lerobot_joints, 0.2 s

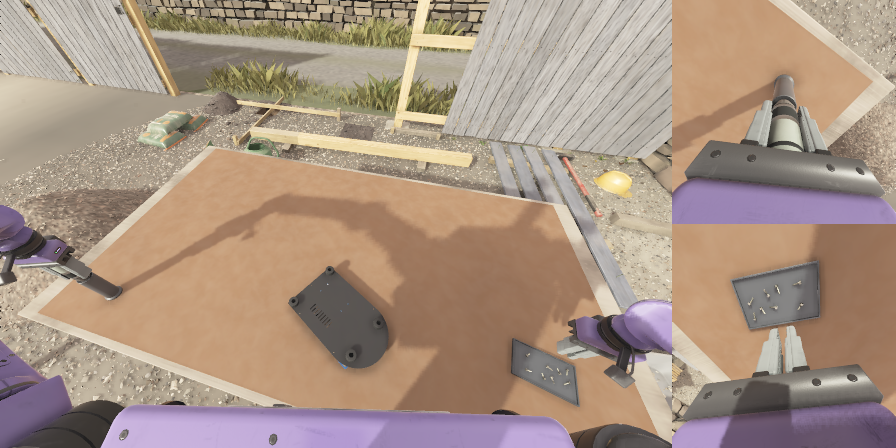R joints 80 120 76 116 -73 -80 46, 259 -557 96, 0 0 -100, 45 89 0, 10. L joints 123 61 -6 46 -5 -75 -19, 412 730 142, 0 0 -100, -10 99 0, 35. Torso joints 767. Base. Camera 126 1 718, 64 1 -77, 2 -100 0
{"right_j1.pos": 80.4, "right_j2.pos": 119.7, "right_j3.pos": 75.6, "right_j4.pos": 116.1, "right_j5.pos": -73.2, "right_j6.pos": -79.7, "right_j7.pos": 46.4, "right_grip.pos": 11, "left_j1.pos": 123.5, "left_j2.pos": 60.6, "left_j3.pos": -5.5, "left_j4.pos": 46.1, "left_j5.pos": -5.1, "left_j6.pos": -75.0, "left_j7.pos": -18.7, "left_grip.pos": 37, "t1.pos": 767.1, "forward.pos": 0.0, "left.pos": 0.0, "turn_left.pos": 0.0}

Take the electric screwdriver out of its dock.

{"right_j1.pos": 80.4, "right_j2.pos": 119.7, "right_j3.pos": 75.7, "right_j4.pos": 116.2, "right_j5.pos": -73.2, "right_j6.pos": -79.8, "right_j7.pos": 46.5, "right_grip.pos": 11, "left_j1.pos": 123.6, "left_j2.pos": 60.6, "left_j3.pos": -5.6, "left_j4.pos": 46.1, "left_j5.pos": -5.1, "left_j6.pos": -75.1, "left_j7.pos": -18.6, "left_grip.pos": 11, "t1.pos": 767.1, "forward.pos": 0.0, "left.pos": 0.0, "turn_left.pos": 0.0}
